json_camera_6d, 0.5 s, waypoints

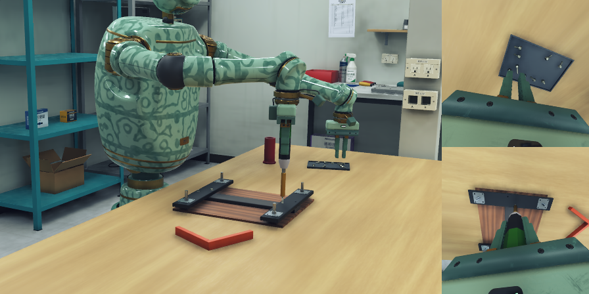R 168 4 1639, -2 98 19, -11 19 -98, 30. L 427 27 2228, -2 98 19, -100 -3 5, 13. Base. Camera 502, 2 -98 -20
{"right": {"position": [0.168, 0.004, 1.639], "rotation": [0.993, 0.044, -0.105, -0.112, 0.191, -0.975], "gripper": 0.030}, "left": {"position": [0.427, 0.027, 2.228], "rotation": [-0.057, 0.191, -0.980, -0.998, -0.035, 0.051], "gripper": 0.013}, "base": [0.000, 0.000, 0.000]}

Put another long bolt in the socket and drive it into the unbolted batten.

{"right": {"position": [0.167, 0.001, 1.639], "rotation": [0.994, 0.033, -0.108, -0.112, 0.195, -0.974], "gripper": 0.000}, "left": {"position": [0.427, 0.027, 2.228], "rotation": [-0.057, 0.191, -0.980, -0.998, -0.035, 0.051], "gripper": 0.023}, "base": [0.000, 0.000, 0.000]}
